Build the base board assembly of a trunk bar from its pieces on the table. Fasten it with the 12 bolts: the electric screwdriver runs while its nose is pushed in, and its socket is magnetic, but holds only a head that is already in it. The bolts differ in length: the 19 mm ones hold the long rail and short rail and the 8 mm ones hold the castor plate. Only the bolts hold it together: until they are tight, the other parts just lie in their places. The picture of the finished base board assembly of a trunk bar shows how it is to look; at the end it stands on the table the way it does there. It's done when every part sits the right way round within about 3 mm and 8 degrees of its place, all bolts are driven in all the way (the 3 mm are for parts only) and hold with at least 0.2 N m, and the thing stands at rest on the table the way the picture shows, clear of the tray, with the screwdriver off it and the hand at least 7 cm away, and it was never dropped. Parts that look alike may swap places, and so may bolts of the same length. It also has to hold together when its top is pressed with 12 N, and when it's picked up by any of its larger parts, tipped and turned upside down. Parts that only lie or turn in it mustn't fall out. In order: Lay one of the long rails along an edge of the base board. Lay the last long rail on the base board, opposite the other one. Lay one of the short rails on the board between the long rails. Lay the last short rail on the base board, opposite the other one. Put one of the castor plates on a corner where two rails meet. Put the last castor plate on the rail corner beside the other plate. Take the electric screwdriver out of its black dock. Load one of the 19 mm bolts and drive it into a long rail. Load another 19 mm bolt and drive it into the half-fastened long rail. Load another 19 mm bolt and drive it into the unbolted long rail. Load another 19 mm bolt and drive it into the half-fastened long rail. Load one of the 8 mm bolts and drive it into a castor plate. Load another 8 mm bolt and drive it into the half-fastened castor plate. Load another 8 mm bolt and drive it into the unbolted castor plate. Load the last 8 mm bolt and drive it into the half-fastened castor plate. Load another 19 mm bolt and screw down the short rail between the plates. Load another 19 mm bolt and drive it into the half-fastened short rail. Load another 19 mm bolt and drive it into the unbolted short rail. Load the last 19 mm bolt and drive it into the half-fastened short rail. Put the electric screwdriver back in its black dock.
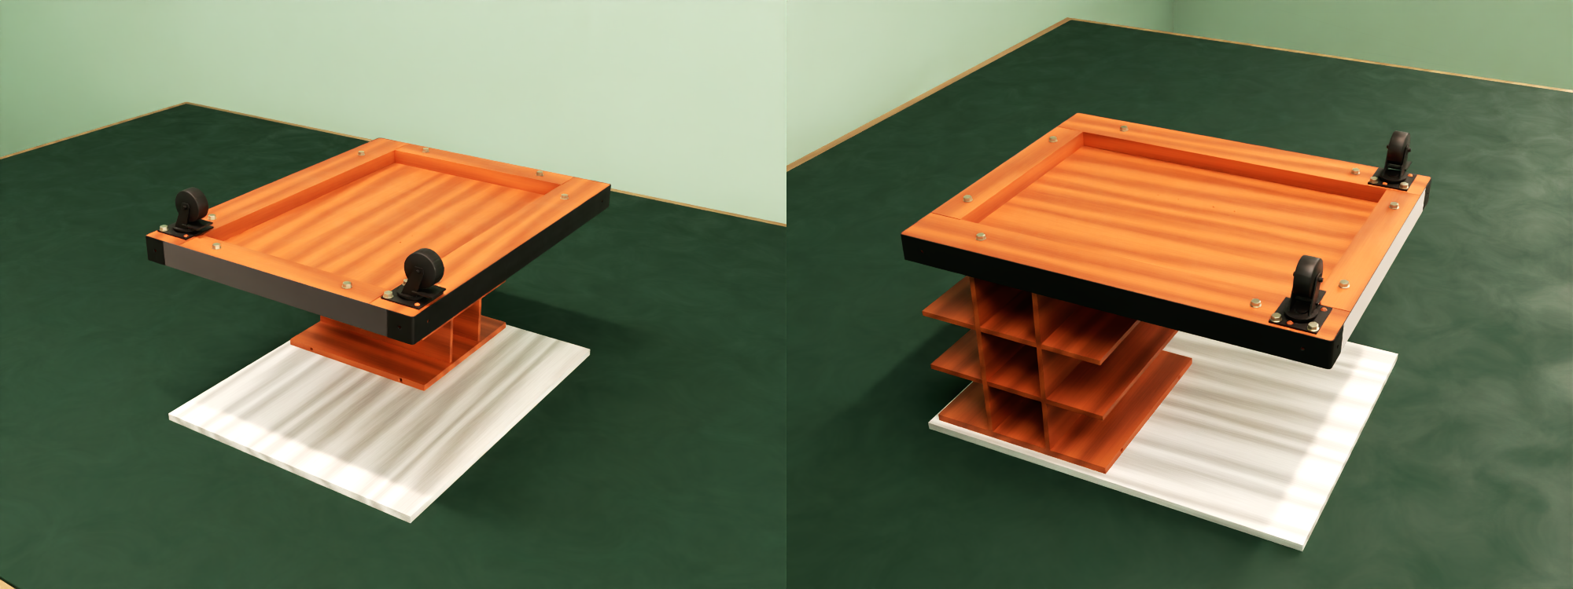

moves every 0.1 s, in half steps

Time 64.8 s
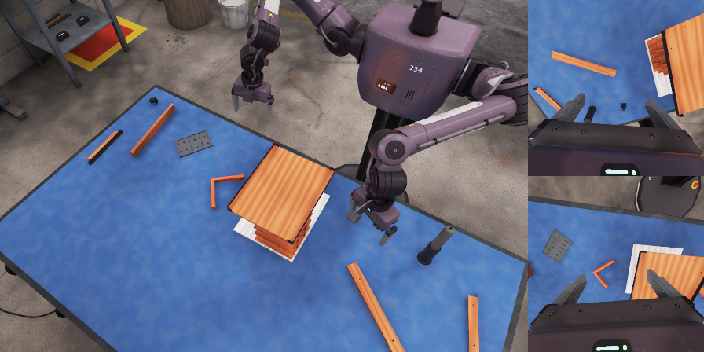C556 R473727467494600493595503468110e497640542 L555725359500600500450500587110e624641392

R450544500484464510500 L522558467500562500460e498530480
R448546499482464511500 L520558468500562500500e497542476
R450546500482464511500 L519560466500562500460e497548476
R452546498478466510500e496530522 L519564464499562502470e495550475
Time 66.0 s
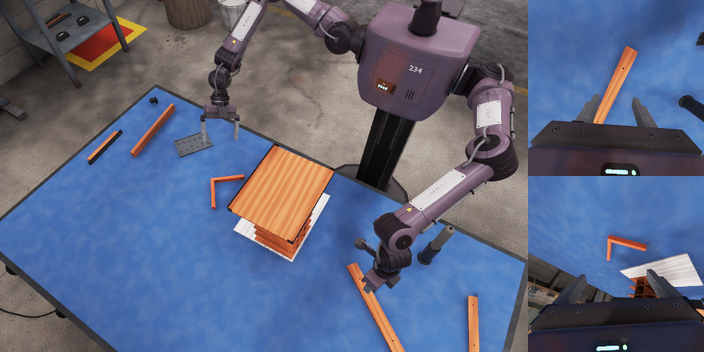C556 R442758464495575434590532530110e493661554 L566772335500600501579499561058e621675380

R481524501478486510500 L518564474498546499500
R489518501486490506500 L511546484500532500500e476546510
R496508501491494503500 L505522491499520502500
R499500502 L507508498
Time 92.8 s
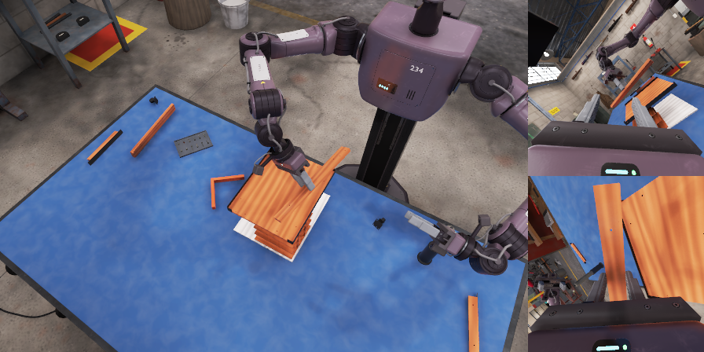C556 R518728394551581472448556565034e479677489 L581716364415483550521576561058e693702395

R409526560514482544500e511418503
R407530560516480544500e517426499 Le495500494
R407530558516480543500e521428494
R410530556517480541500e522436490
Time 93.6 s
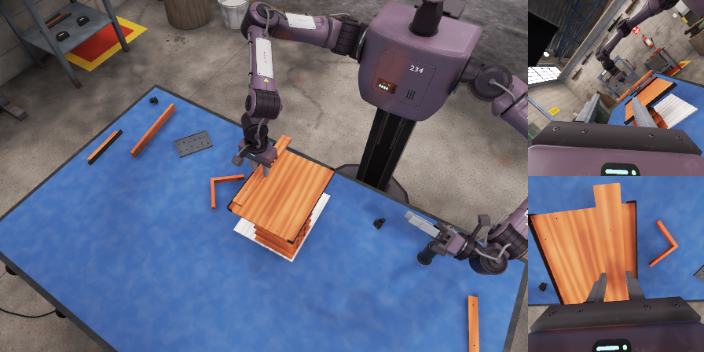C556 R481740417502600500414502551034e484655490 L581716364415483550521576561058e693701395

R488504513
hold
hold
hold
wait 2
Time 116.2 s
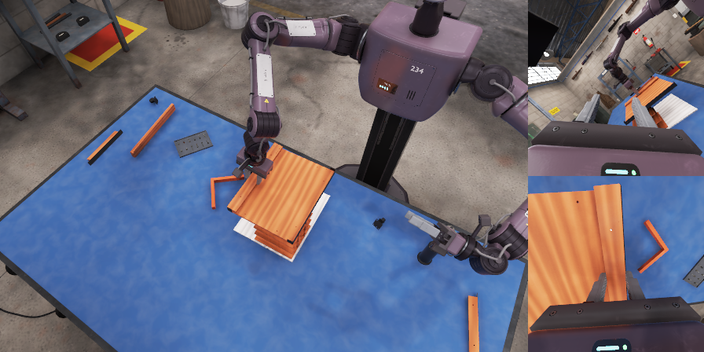C556 R475757421490599506414488550034e484660486 L581716364415483550521576561058e693701395

R496502505502500501514
R496502505502500501511
hold
hold
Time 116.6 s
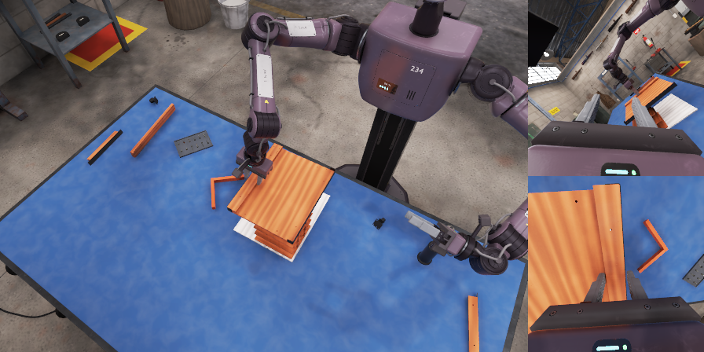C556 R474758422490599507415488550046e484660486 L581716364415483550521576561058e693701395

hold
hold
R501494502
R502482501
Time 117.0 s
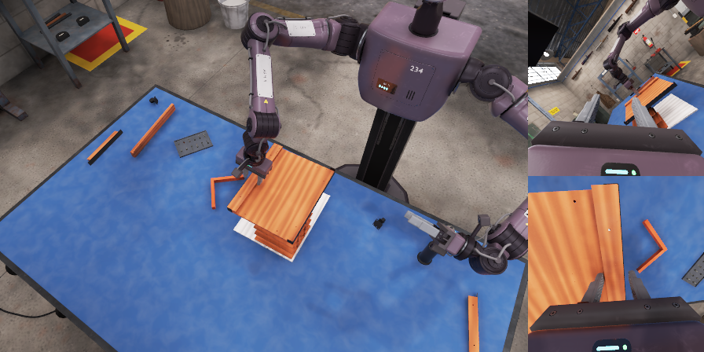C556 R474757422490599507414487550045e484660486 L581716364415483550521576561058e693701395

R499466504498504499500
R495452509496512499500
R484456518496526499500
R472478529496546499500
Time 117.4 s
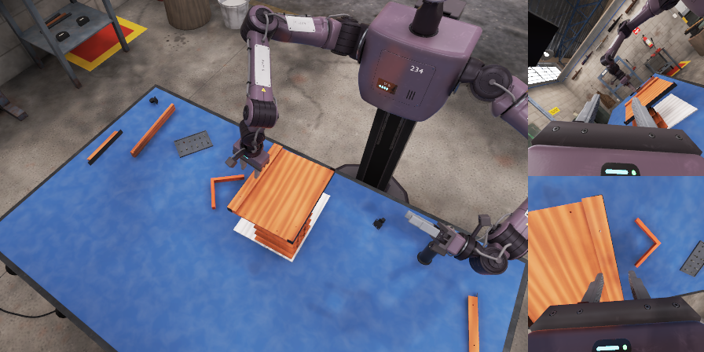C556 R472748424491599506423489563045e483657490 L581716364415483550521576561058e693701395

R464496535494558498500
R462502537494562498500
R461504538494564500500e490512526
R461506538496564501500
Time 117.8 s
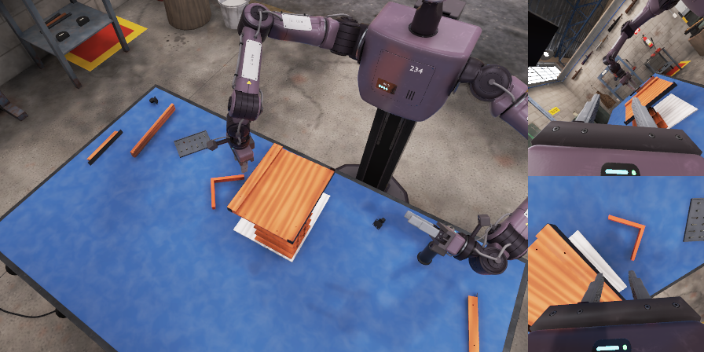C556 R463749432495600505461493592045e481660498 L581716364415483550521576561058e693701395

R461506538496564501497
R463508539496564501500
R461510538496564499494
R461514538496564499500
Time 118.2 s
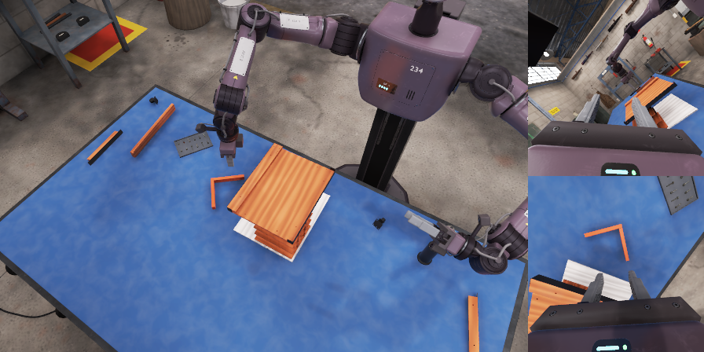C556 R454751439497600504509496599042e479664505 L581716364415483550521576561058e693701395

R461516538496564501492
R463516539496564501500e496512520
R463518539496564501500
R464522537498564499500
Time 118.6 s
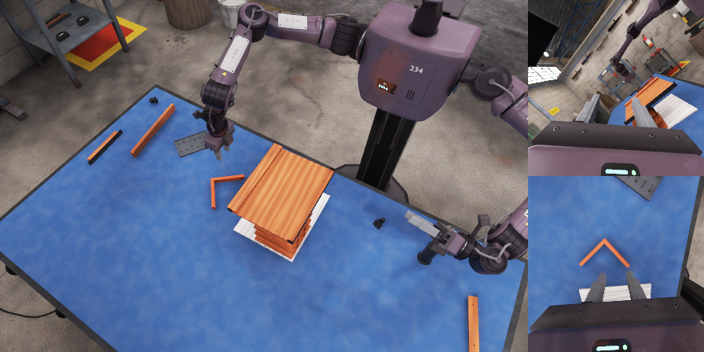C556 R446756448499600502556499583037e477668511 L581716364415483550521576561058e693701395

R461526538498562499500
R461530538498562501500
R463532541498564501500
R463532539498564499500
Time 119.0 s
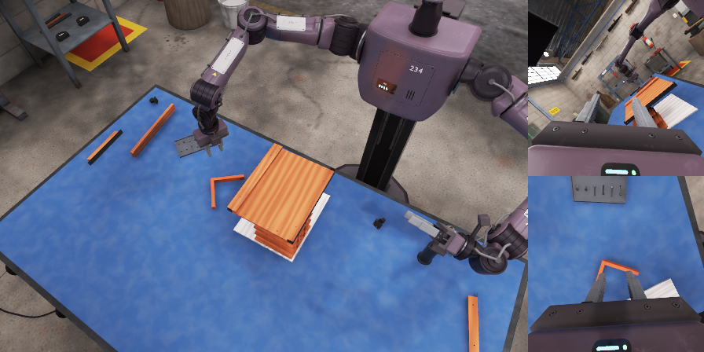C556 R437763456500600501588500547037e477672515 L581716364415483550521576561058e693701395

R461534538498564499500
R461536538499564502500
R463540539499564502500e498516493
R463542539498564499500 Le495504496
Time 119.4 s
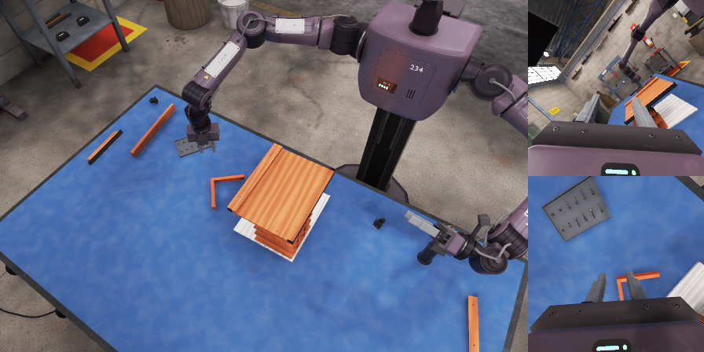C556 R428771464500600501600500499037e476677516 L581716364415483550521576561058e693700395

R464542537498560499500e499522489
R468538536499556502500 Le497506497
R473524527499544502500e500516487
R484518520499530502500 Le493496496
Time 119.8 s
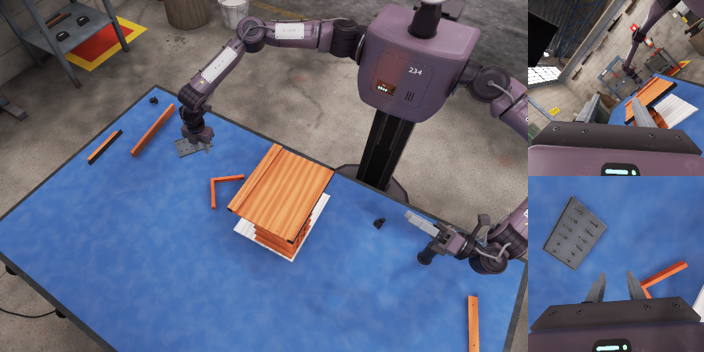C556 R421780471500600500592500462037e476681514 L581717364415483550521576561058e693702395

R495512511500516500500e498514491
R498500501 Le492496498
Re500508494
Le493496496
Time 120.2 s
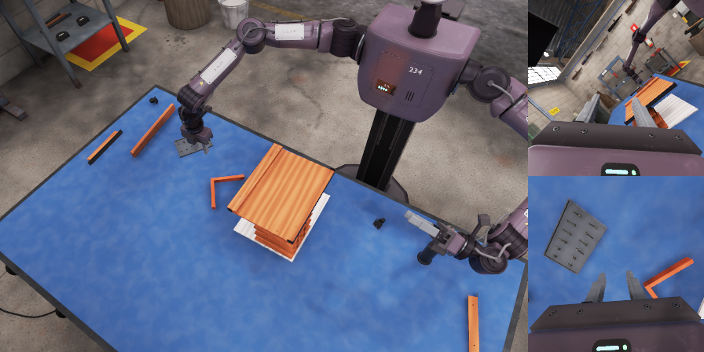C556 R421781472500600500591500458037e476681513 L581717364415483550521576562058e693702395

Re499508498
Le493494496
Re499508496
Le493494496
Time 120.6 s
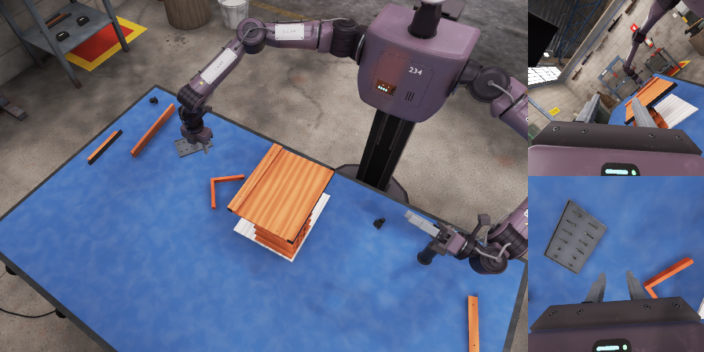C556 R421781472500600500591500458037e476681513 L581717364415483550521576561058e693702395

Re499508496
Le493496496
Re499508496
Le493494496
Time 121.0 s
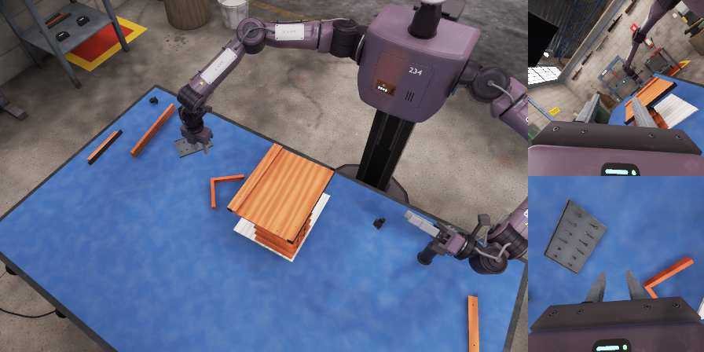C556 R421781472500600500591500458037e476681513 L581717364415483550521576561058e693702395

Re499508496
Le492496498
Re499508496
Le493494496
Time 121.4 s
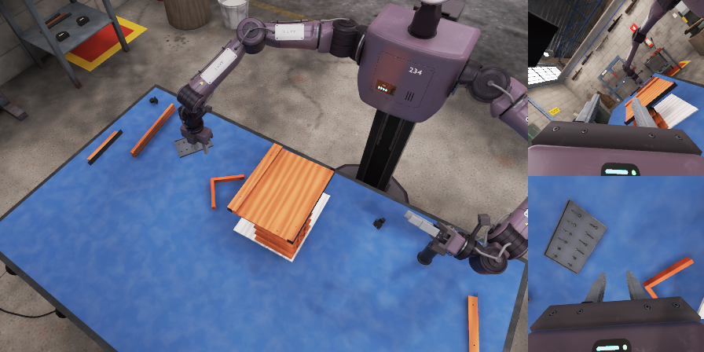C556 R421781472500600500591500458037e476681513 L581717364415483550521576561058e693702395

Re499508496
Le493494496
Re499510496
Le492496498
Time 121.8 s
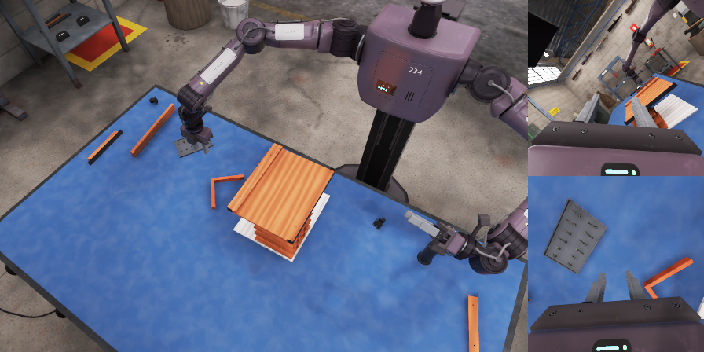C556 R421781472500600500591500458037e476681513 L581717364415483550521576561058e693702395

Re499508496
Le493496496
Re499508496
Le493494496
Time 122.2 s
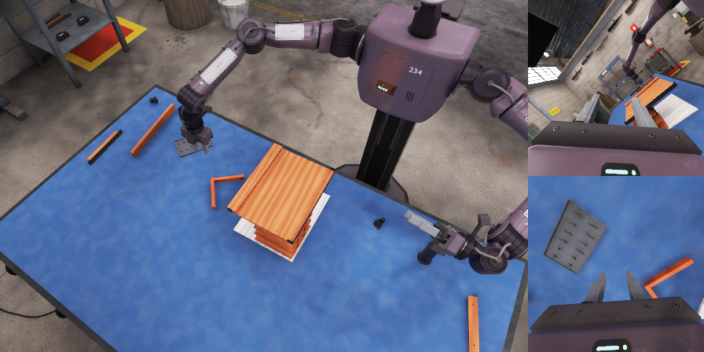C556 R421781472500600500591500458037e476682513 L581717364415483550521576561058e693702395

Re499508496
Le493494496
Re499508496 B500499500
Le493494496 B500493500
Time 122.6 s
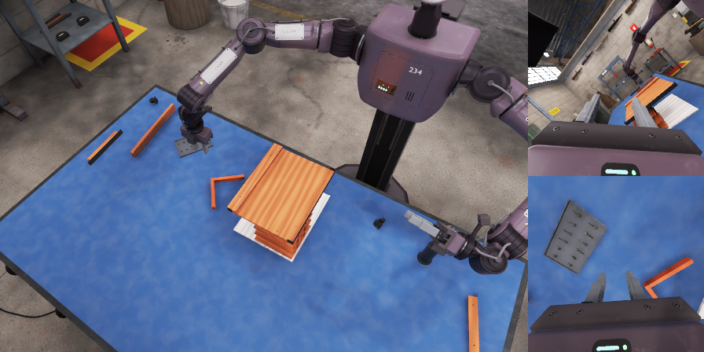C556 R420781472500600500591500458037e476681514 L581717364415483550521576561058e693702395

Re499508496 B501483500
Le493496496 B502472500
Re499508496 B502462500
Le492496498 B502454500
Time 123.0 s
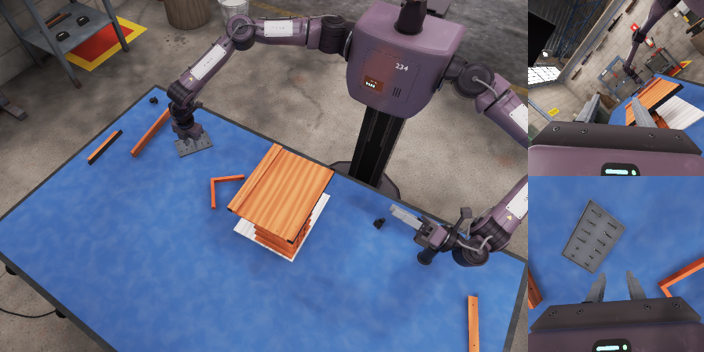C556 R409781479500600500591500458037e466682519 L569717370415483550521576562058e683702400

Re499506498 B503448500
Le492494498 B503444500
Re499508496 B503441500
Le493494496 B503440500
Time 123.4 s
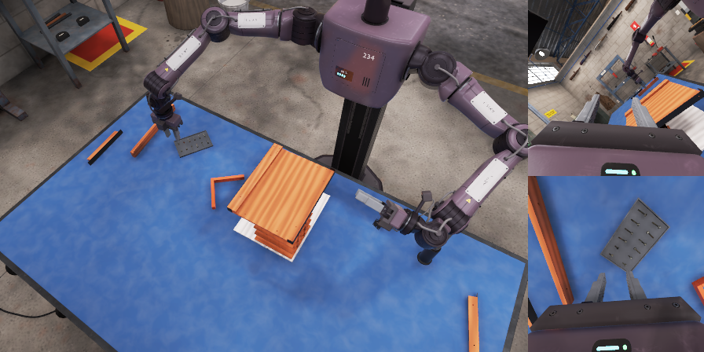C556 R389780489500600500591500458037e445681531 L550716381415483550521576561058e662702412

Re499508496 B503441500
Le492496498 B503444500
Re499508496 B503450500
R505492497499500502500 Le493494496 B503457500
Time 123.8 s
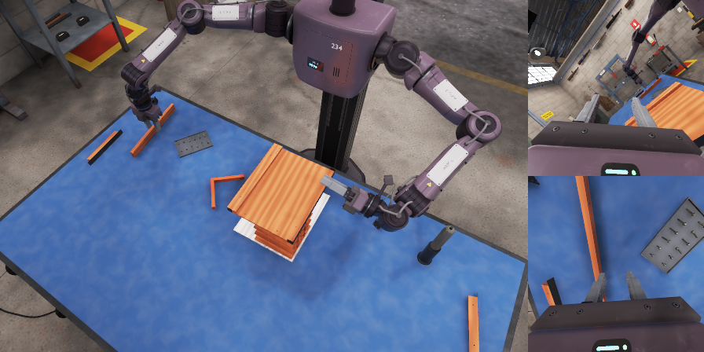C556 R365781503500600500591500458037e423681543 L525717395415483550521576561058e640702425

R508496500e499508496 B502465500
B501475500
B501486500
hold
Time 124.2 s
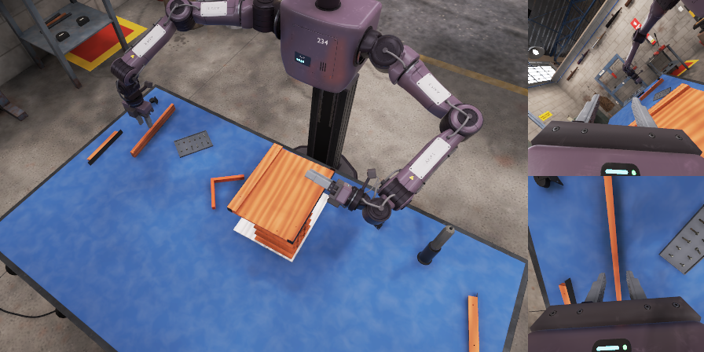C556 R357781508500600500591500458037e413682550 L517716400415483550521576561058e630701430

hold
hold
hold
hold
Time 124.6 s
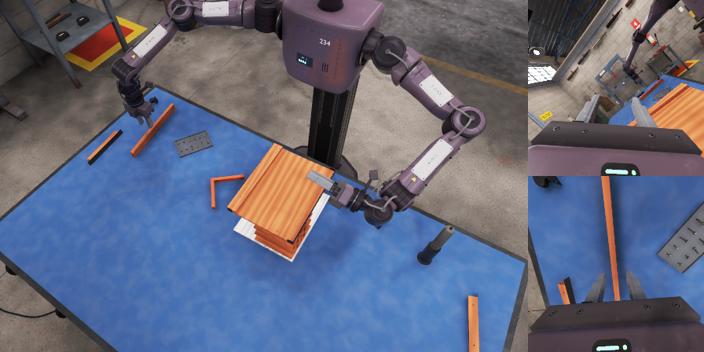C556 R358780507500600500591500458037e413682549 L518716399415483550521576561058e630701430

hold
hold
hold
hold
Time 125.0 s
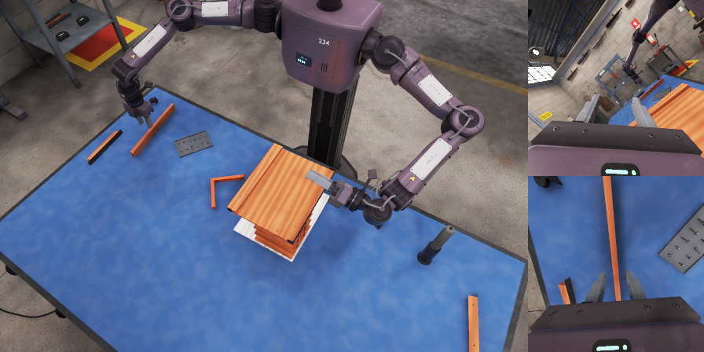C556 R358780507500600500591500458037e413682549 L518716399415483550521576561058e630701430

hold
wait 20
R503500503
R506506508
R508516515
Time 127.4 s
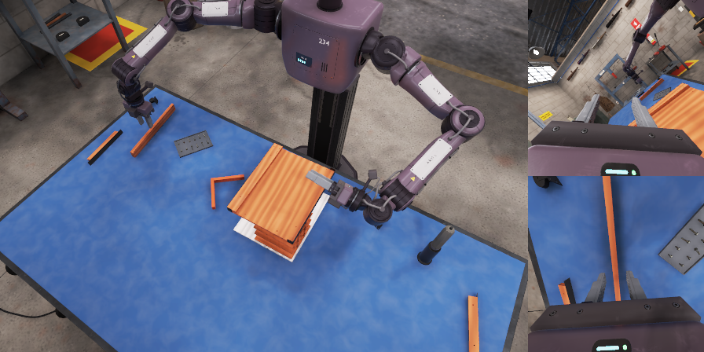C556 R358781507500600500591500458037e413682550 L518716399415483550521576561058e630701430

R511530526
R515538532
R515536527
R510532522
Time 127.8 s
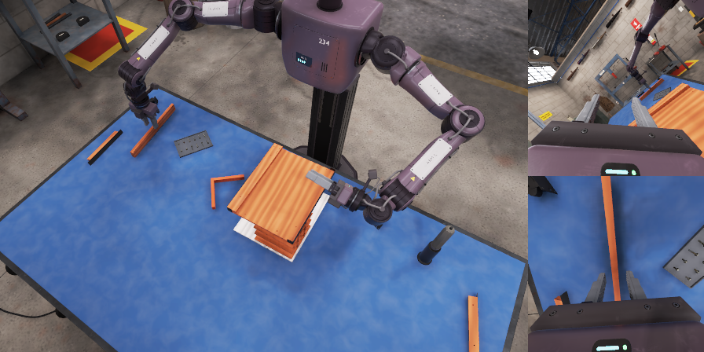C556 R360788513500600500591500458037e413685554 L518716399415483550521576561058e630701430

R507528511
R505524504
R504518501
R501510502
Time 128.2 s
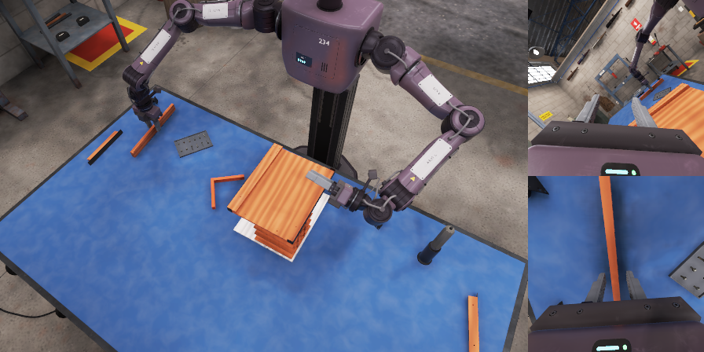C556 R361795515500600500591500458037e413687554 L518716399415483550521576561058e630701430

R501504502
R502502501
hold
hold
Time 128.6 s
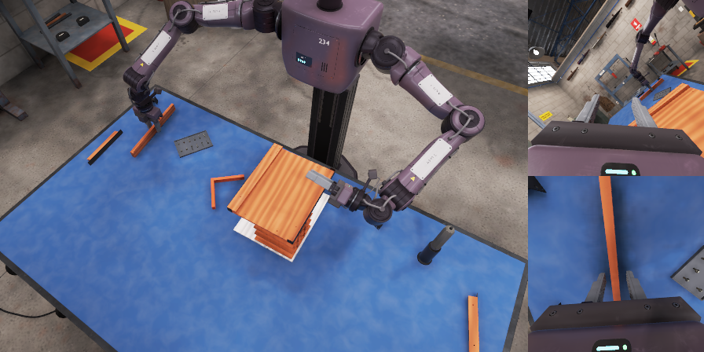C556 R361796515500600500591500458037e413688553 L518716399415483550521576561058e630701430

R502498501500500500463
hold
hold
hold
hold
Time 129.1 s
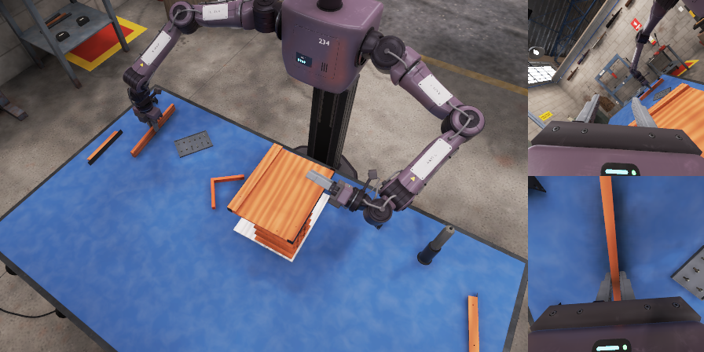C556 R361796515500600500591500458012e413688553 L518716399415483550521576561058e630701430

hold
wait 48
R501496502
R503488503 L499498504498500499500
R504476501 L493496508496502499500
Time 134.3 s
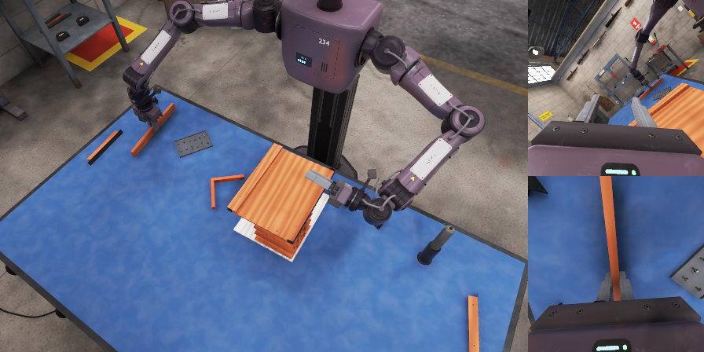C556 R361794515500600500591500458011e413687554 L517716399415484550521577561058e630701430

R502458501 L485494516490504497500
R502444501 L474492525485506493500
R504436499 L462488535481508492500
R507434498498496499500 L452488540476508491503
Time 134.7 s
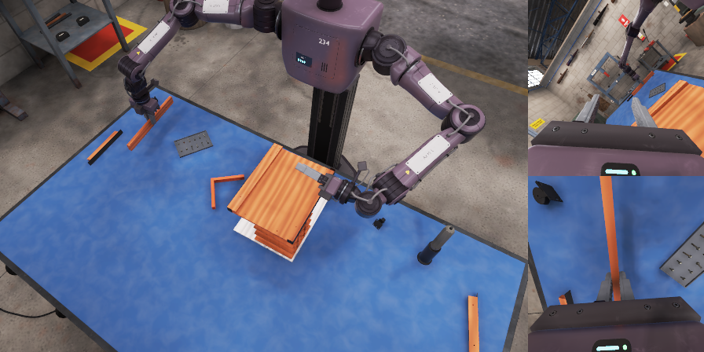C556 R361782514500600500591500458011e414684558 L510715405417494556528582550058e628697427

R520436489495484503500 L446488542472510489500
R537440476491472503500 L444488542472512488496
R555444462486458504500 L444490542472512488500
R568448454481448507500 L444494540472510489492
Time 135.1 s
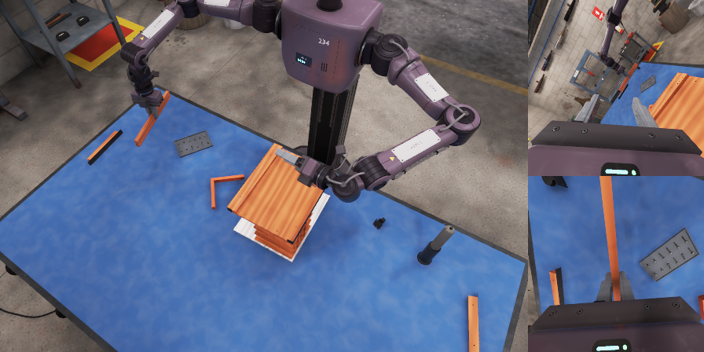C556 R370770508497600491599501483011e416681568 L497713414423513562538588529053e620691421

R574450449479444508500 L444498540472510489500
R576450450479442506500 L444500540472510489500
R578452450479440506500 L442504539470510489500
R580452449479440506500 L442508539471510487500
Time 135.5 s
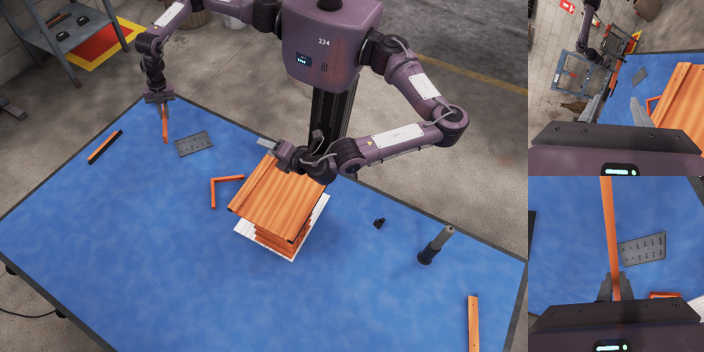C556 R386760497499597474596508527011e420682579 L484713423430534563547588506053e608685415

R580452449479442506500 L442510539472512488500e427458480
R580452451477442506500e505500512 L445514538472512489500
R581456453477440506500 L448516534472510489500e424464490
R581456451479440506500 L450516535474510490500
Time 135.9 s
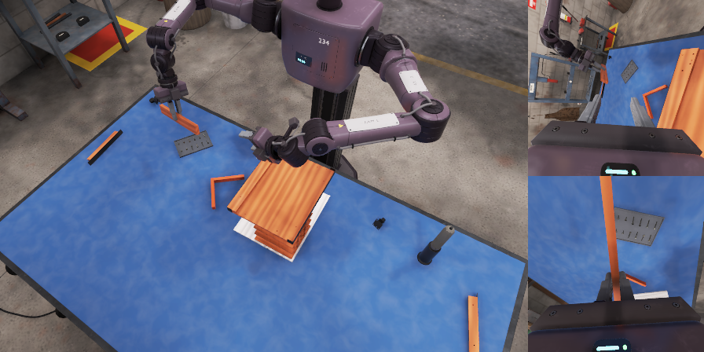C556 R404750486510592461574520564011e422682583 L471717431439552560554582483053e592676412

R583460452479440506500 L457518531478508491500
R584460450479440506500 L464510523481506492500
R586462451479440508500 L476508516487504496500
R585464455477440508500 L488504511490502497500
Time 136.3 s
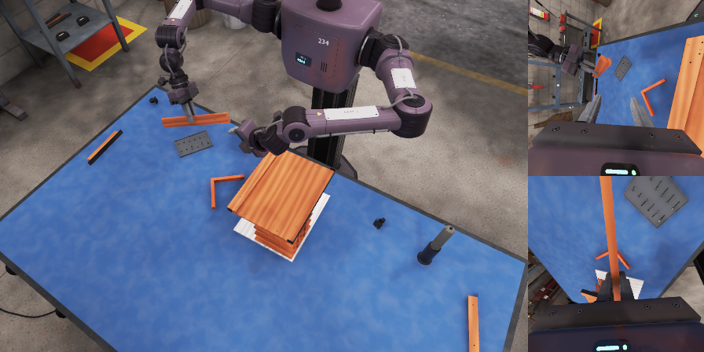C556 R421742475524586454537536586011e421681580 L463720435445562555557577470053e580671412

R584464456477440506500e486482469 L498500506
R584466456479440506500 L501498504
R584468456479440508500
R582472456479442508500e483474445
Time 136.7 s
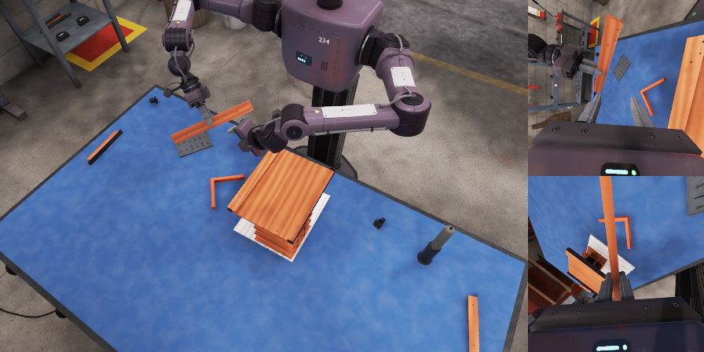C556 R440735465541580456493550586011e418678572 L463720436445563554558576470053e578670412

R582470456479442506500
R582470458479440506500
R576476462479444506500e492472431
R569478464481450507500
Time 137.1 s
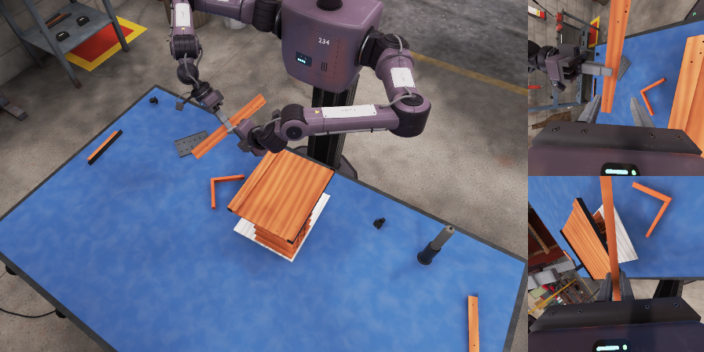C556 R456730456554577465456561566011e415671559 L463720436445563554558576470053e578670412

R552480474486464504500
R534486485491478502500
R518494495496488501500
hold
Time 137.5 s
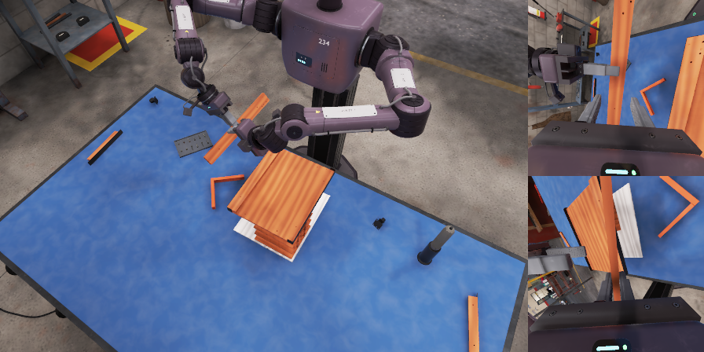C556 R463728452558576470445564554011e414668551 L463720436445563554558576470053e579670412

hold
hold
hold
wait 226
L502504509
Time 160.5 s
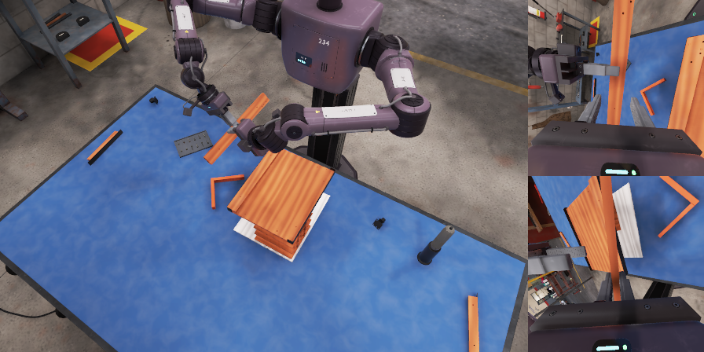C556 R462728452558576470445564555011e414668551 L463720436445563554558576470053e579670412

L498508520
L497516532
L494520540
L491520537
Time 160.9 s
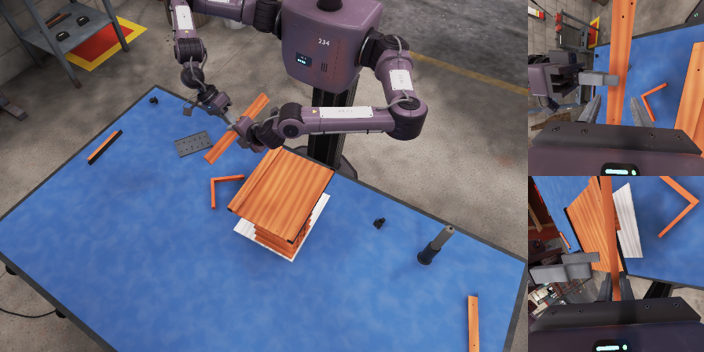C556 R462728452558576470445564555011e414668551 L461724443445563555558576470053e577673412

L490518526
L491516516
L494512513
L496508507
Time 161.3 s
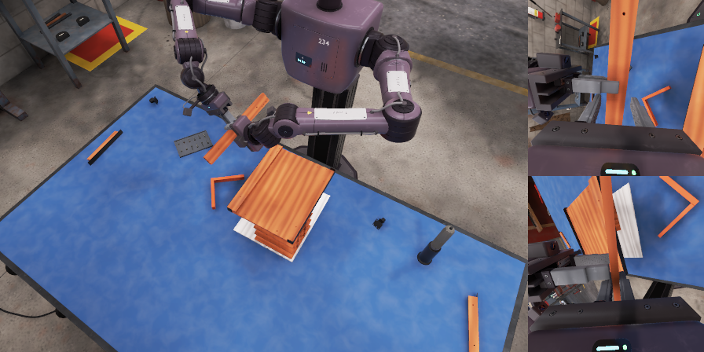C556 R462728452558576470445564555011e414668551 L459727447445563555558576470053e574675412

L499504504
L501500502
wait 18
L504498501500500500460
L504498501500500500460
L504498501500500500460
